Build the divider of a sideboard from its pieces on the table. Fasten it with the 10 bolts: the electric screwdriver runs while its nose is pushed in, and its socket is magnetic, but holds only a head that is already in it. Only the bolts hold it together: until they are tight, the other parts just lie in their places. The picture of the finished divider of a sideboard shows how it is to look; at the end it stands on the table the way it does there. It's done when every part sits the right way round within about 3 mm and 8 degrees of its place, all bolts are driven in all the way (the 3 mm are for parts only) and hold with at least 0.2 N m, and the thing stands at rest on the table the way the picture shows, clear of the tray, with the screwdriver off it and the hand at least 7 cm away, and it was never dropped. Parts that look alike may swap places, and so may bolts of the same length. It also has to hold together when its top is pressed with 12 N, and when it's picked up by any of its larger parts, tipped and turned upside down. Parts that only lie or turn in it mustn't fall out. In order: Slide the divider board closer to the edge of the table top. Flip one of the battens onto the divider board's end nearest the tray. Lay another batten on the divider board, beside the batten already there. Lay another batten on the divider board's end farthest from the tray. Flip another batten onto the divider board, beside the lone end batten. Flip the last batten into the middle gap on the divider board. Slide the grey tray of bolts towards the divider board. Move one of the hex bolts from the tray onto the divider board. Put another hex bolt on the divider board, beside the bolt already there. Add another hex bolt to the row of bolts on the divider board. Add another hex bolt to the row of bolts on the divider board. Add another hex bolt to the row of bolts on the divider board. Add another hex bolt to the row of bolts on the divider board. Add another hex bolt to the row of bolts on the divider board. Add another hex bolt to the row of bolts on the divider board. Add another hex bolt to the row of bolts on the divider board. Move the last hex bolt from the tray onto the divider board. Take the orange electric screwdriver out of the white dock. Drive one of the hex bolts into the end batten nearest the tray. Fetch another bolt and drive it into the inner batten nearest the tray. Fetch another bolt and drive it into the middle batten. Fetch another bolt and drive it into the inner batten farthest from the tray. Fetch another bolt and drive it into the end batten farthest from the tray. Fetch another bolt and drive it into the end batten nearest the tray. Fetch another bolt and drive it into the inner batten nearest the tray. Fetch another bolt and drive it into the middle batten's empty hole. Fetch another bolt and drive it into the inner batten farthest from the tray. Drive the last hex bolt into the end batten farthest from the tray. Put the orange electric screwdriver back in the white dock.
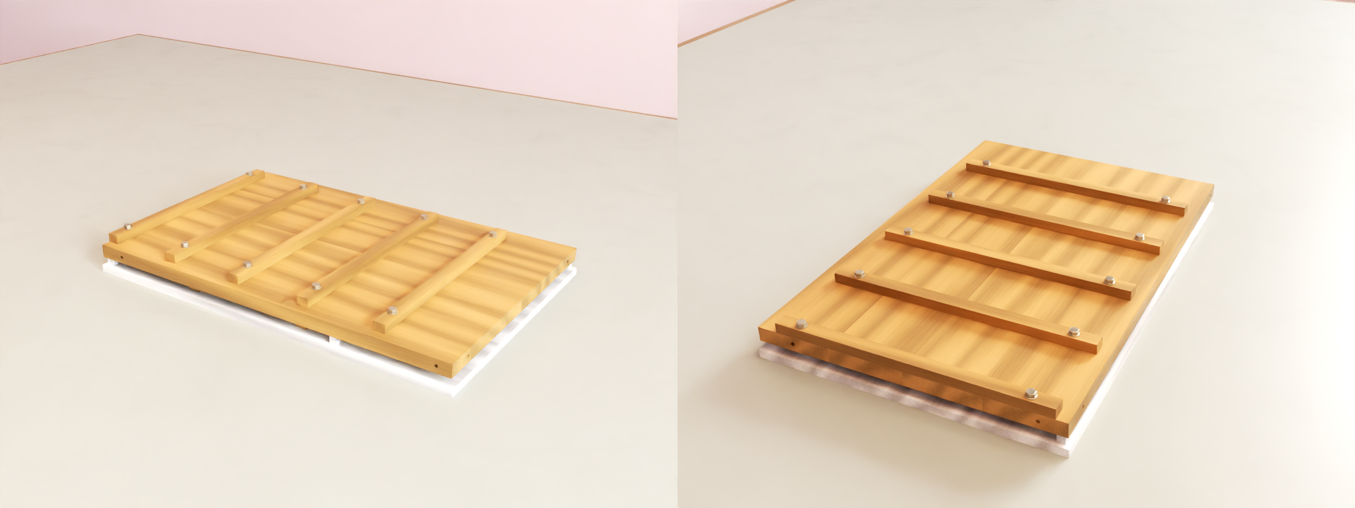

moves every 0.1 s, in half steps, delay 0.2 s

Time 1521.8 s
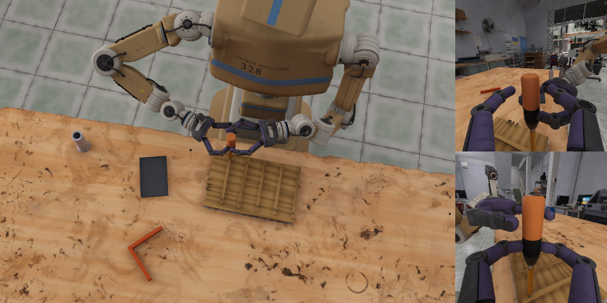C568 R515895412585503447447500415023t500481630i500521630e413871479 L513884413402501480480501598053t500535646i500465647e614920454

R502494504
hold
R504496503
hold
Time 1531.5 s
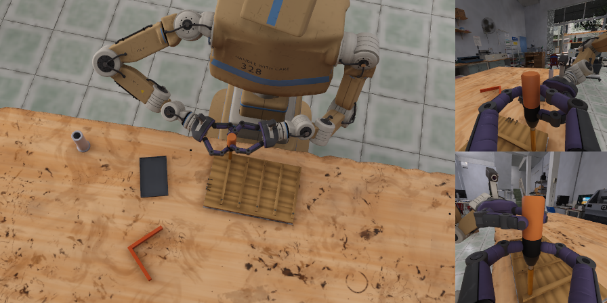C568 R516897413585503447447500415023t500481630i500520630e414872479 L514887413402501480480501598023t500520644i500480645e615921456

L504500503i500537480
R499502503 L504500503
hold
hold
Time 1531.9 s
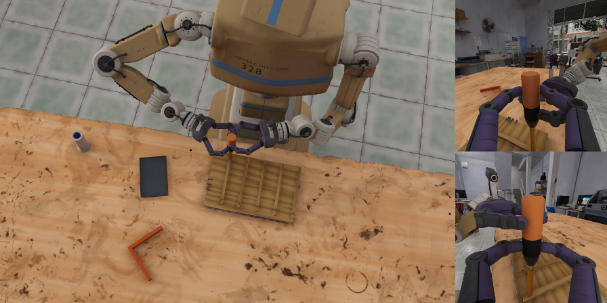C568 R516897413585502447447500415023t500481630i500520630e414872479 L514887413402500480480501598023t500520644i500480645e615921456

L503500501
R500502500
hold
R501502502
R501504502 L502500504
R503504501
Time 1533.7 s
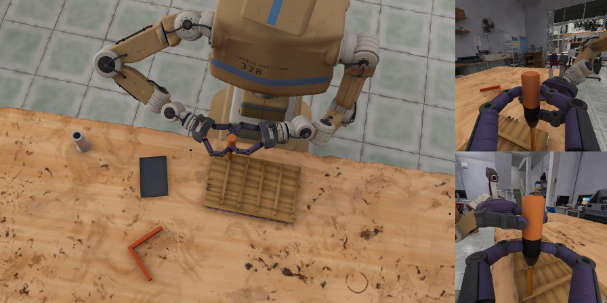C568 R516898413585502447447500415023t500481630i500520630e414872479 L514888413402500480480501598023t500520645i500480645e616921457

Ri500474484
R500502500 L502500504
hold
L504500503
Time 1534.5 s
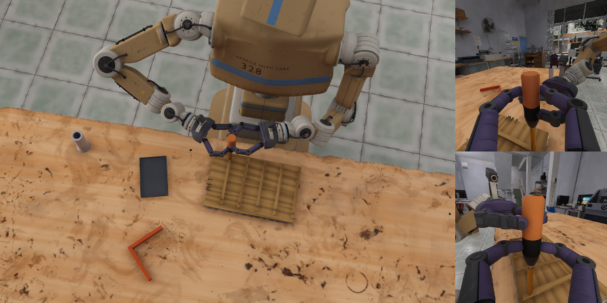C568 R516898412585502447447500415023t500481630i500520630e414873479 L514888413402500480480501598023t500520645i500480645e616921457

hold
R501502502 L504500503
hold
R500504500 L504502504
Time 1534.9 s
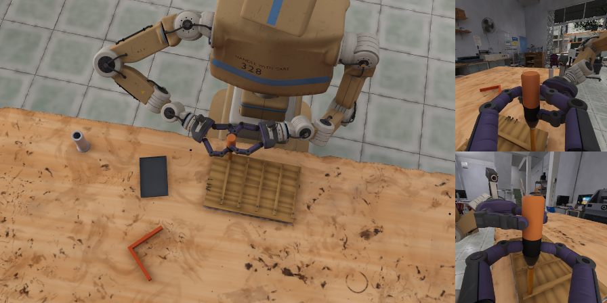C568 R516899413585502447447500415023t500481630i500520630e414873479 L513889413402500480480501598023t500520645i500480645e616921457

hold
L501502502
L503500501
R501502502 L504500503
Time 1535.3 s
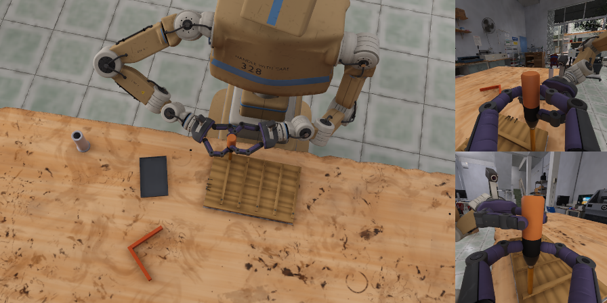C568 R516899413585502447447500415023t500481630i500520630e414873479 L514889413402500480480501598023t500520645i500480645e616922458

hold
hold
hold
R503502501 L504502503
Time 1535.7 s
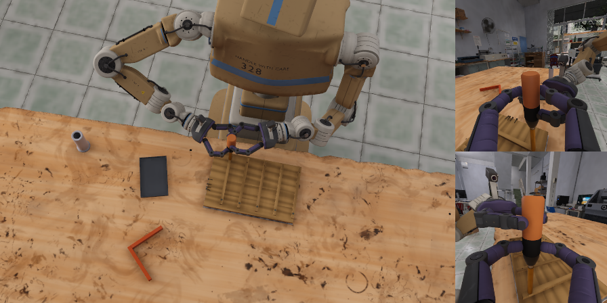C568 R516899413585502447447500415023t500481630i500520630e414873479 L514889413402500480480501598023t500520645i500480645e616922458

hold
L503500501
R501502502
hold
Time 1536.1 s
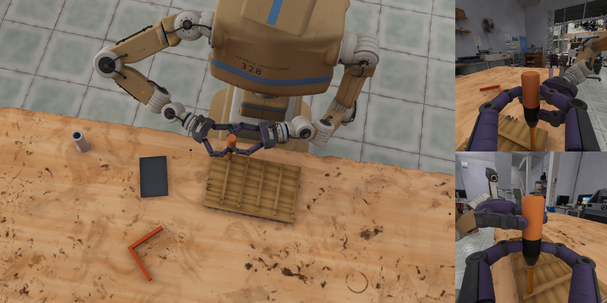C568 R516899413585502447447500415023t500481630i500520630e414873479 L514889413402500480480501598023t500520645i500480645e616922458

hold
hold
L501500502
R501502502
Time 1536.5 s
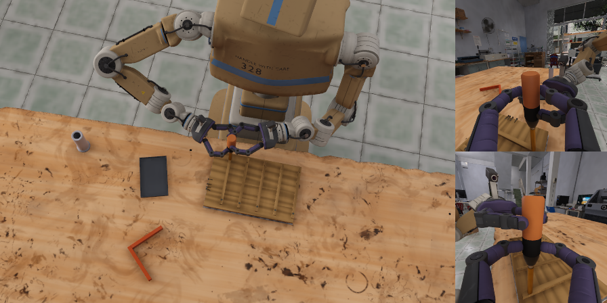C568 R516899413585502447447500415023t500481630i500520630e414873479 L514889413402500480480501598023t500520645i500480645e616922458

R500502500t500517490 L502500504t500474488
hold
L504500503
R503502501
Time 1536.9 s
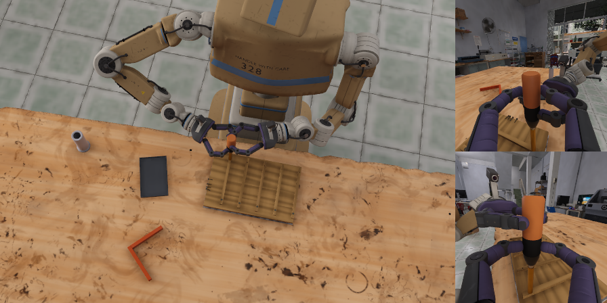C568 R516899413585502447447500415023t500481630i500520631e414873479 L514889413402500480480501598023t500521645i500481644e616922458

L504502503
hold
R500504500
L502502504
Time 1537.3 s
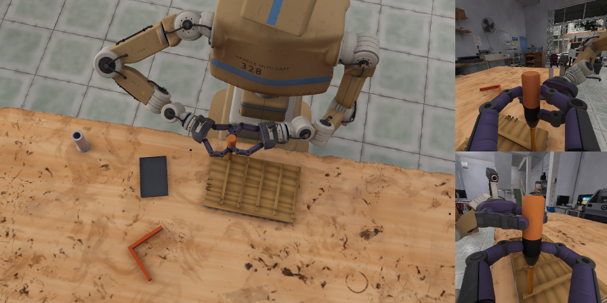C568 R516900413585502447447500415023t500481630i500520631e414873479 L514890413402500480480501598023t500521645i500481644e616922458

hold
hold
R500504500
hold
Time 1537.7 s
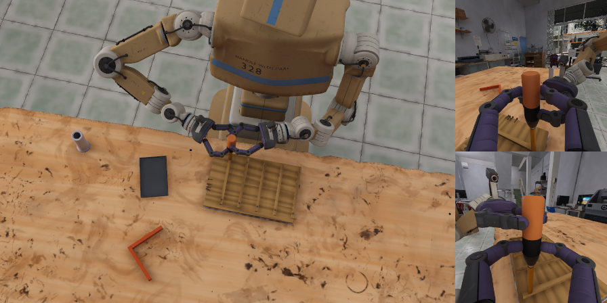C568 R516900413585502447447500415023t500481630i500520631e414873479 L514890413402500480480501598023t500520645i500481644e616922458

hold
hold
R500502500 L504500503
R500498500 L504496503
R500496500 L504494503
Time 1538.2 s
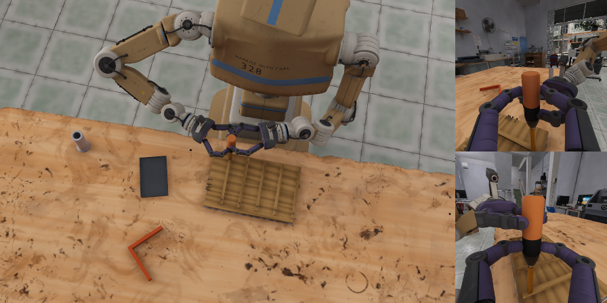C568 R516900413585502447447500415023t500481630i500520631e414873479 L514890413402500480480501598023t500520645i500481644e616922458

L502494504
R501498502
R501498502 L502496504
R501498502
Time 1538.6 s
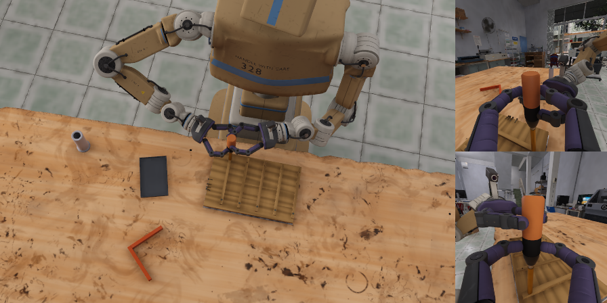C568 R516899413585502447447500415023t500481630i500520631e414873479 L514889413402501480480501598023t500520645i500481644e616921457

hold
hold
hold
hold
hold
hold
hold
Li500536481
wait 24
Ri500474483
hold
hold
hold
hold
hold
hold
hold
hold
Lt500474487
hold
hold
hold
hold
hold
hold
hold
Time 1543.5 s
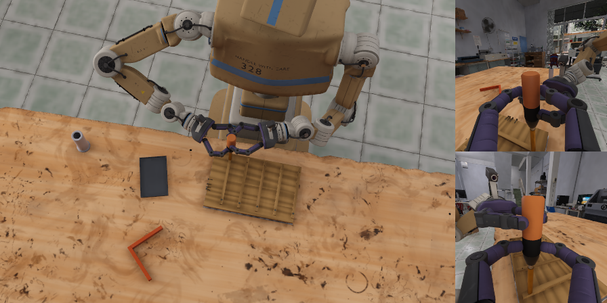C568 R515899413585503447447500415023t500481630i500520631e414873479 L513889413402501480480501598023t500520645i500481645e616921457

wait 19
Rt500511494i500483491
Rt500502499i500496499
Rt500498500i500501500
Rt500496500i500504500 Lt500475488
Ri500503500
hold
hold
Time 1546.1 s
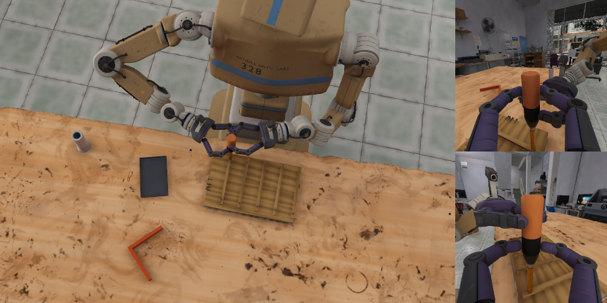C568 R515899413585503447447500415028t500477631i500522631e414873479 L514889413402500480480501598023t500520645i500481645e616921457

hold
Rt500496500i500503500
hold
hold
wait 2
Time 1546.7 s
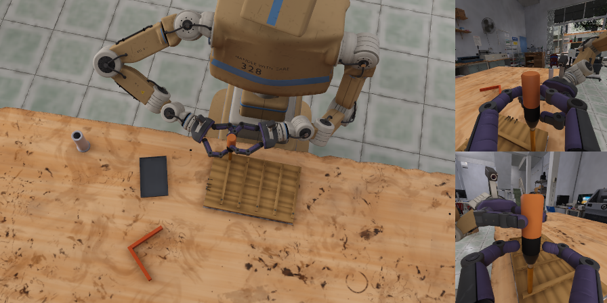C568 R515899413585503447447500415036t500473630i500526631e414873479 L514889413402500480480501598023t500520645i500481645e616921457

hold
hold
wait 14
R503498501
R506498499496500497500
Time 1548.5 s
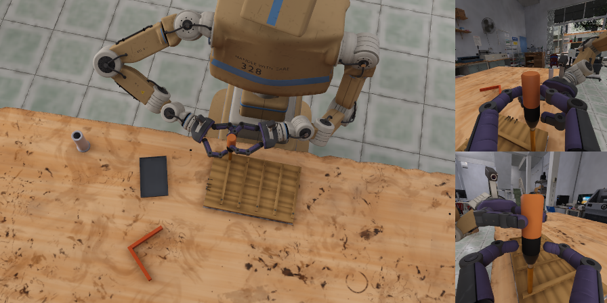C568 R515899413585503447447500415037t500473630i500526631e414873479 L514889413402500480480501598023t500520645i500481645e616921457

R506498499494500496500t500502500i500499500
R504498500
hold
hold
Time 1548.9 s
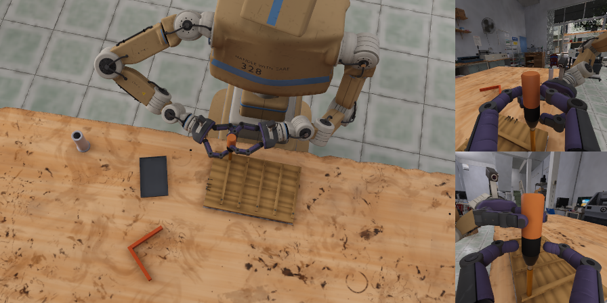C568 R516899412585500447447499415036t500474630i500526631e415874478 L514889413402500480480501598023t500520645i500481645e616921457

Ri500499499
Rt500503498i500493497
Rt500508496i500486494
Rt500512494i500480490
Rt500508497i500487494
Rt500511495i500483491
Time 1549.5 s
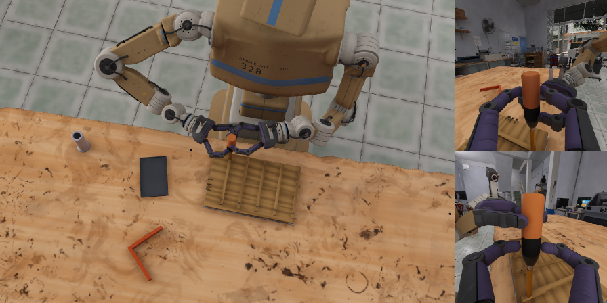C568 R516899412585500447447498415026t500478629i500521629e415874478 L514889413402500480480501598023t500520645i500481645e616921457

hold
Rt500513494i500480490
Rt500513494
hold
Ri500479489
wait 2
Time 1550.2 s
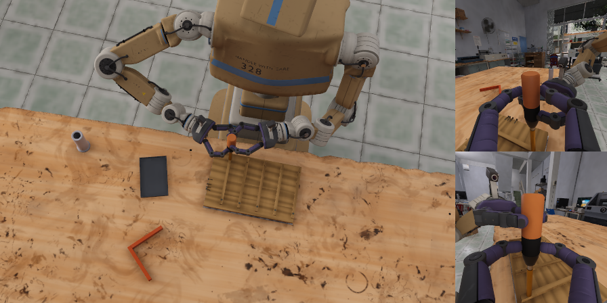C568 R516899412585500447447498415023t500479629i500519629e415874478 L514889413402500480480501598023t500520645i500481645e616921457

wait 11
Lt500485495i500522492
Lt500499500i500502500
Lt500502500i500498500
Lt500504500i500497500
Lt500505500i500495500
Lt500506501i500493501
hold
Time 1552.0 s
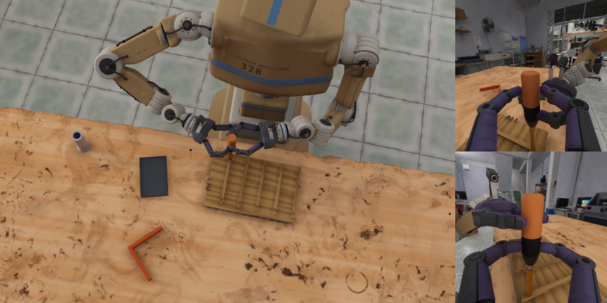C568 R516899412585500447447499415023t500479629i500519630e415874478 L514889413402501480480501598029t500523645i500477645e616921457

hold
Lt500508500i500492500
Lt500508500
Li500494500
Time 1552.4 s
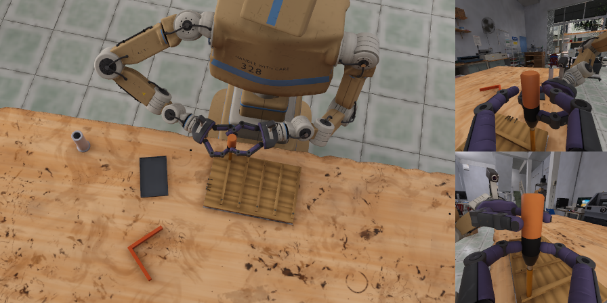C568 R516899412585500447447498415023t500479629i500519630e415874478 L514889413402501480480501598040t500529646i500471646e616921457

hold
hold
hold
hold
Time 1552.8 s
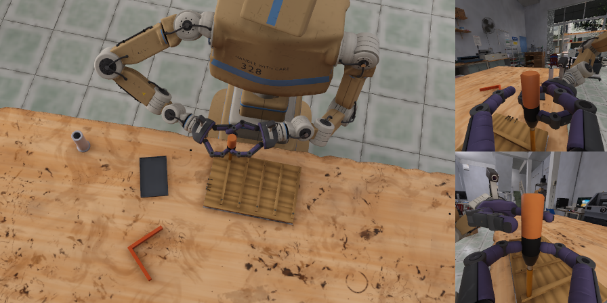C568 R516899412585500447447498415023t500479629i500519630e415874478 L514889413402501480480501598054t500536646i500465646e616921457

hold
hold
hold
hold
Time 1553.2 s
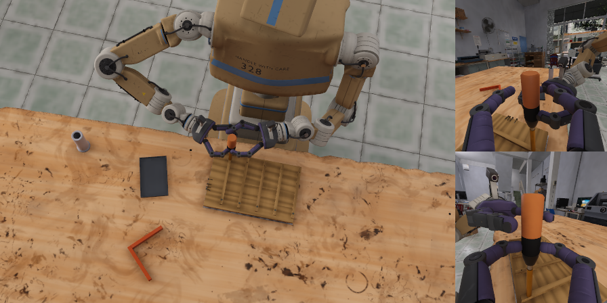C568 R516899412585500447447498415023t500479629i500519630e415874478 L514889413402501480480501598054t500536646i500465646e616921457

hold
hold
Ri500479488
R502496499502500499500 L511496504
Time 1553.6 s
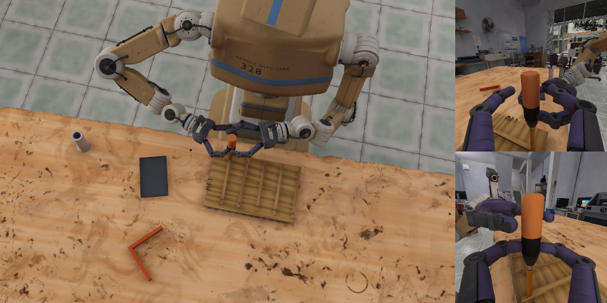C568 R516899412585500447447498415023t500479629i500519630e415874478 L514889413402501480480501598054t500536646i500465646e616921457

R500496496504500496500 L521496505
R496496493510500493500 L536498509
R494496488513500491500 L550500511
R493496486515500490500 L552500510
